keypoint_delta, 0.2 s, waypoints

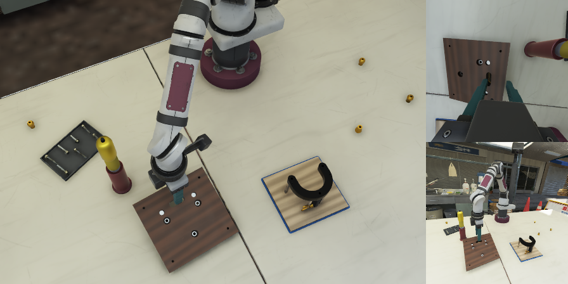R -92 919 399, -5 100 8, -52 -10 85, 42. Camera 1005, 0 87 49, 100 0 0

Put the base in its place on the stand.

R498506501
